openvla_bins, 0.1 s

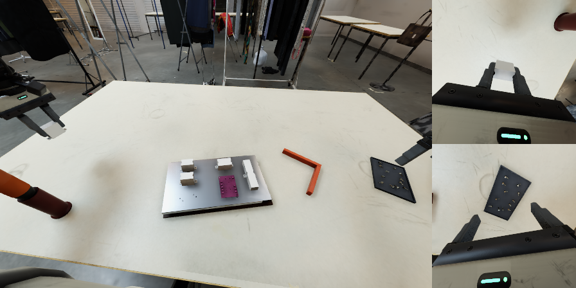R 590 42 414, 0 69 72, 99 -8 8, 110. L -506 -49 441, -2 69 72, -36 67 -65, 37. Base. Head 6 46. Camera 435, 0 -69 -72

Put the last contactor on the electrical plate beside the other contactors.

128 128 128 128 128 128 255 145 128 122 127 134 133 63 128 128 128 128 128
